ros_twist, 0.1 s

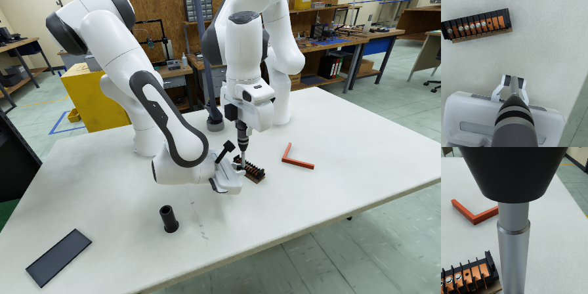R 508 -59 883, 0 95 -31, 100 0 0, 13. L 507 -46 1045, 0 -1 -100, 98 22 0, 35. Camera 993 -253 1360, -78 21 -59, 31 95 -7

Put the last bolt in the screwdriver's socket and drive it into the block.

right_twist: {linear: {x: 0.004, y: -0.036, z: 0.005}, angular: {x: 0.00, y: 0.00, z: 0.00}}
right_gripper: {position: 0.013}
left_twist: {linear: {x: 0.000, y: 0.001, z: 0.000}, angular: {x: 0.00, y: 0.00, z: 0.00}}
left_gripper: {position: 0.000}
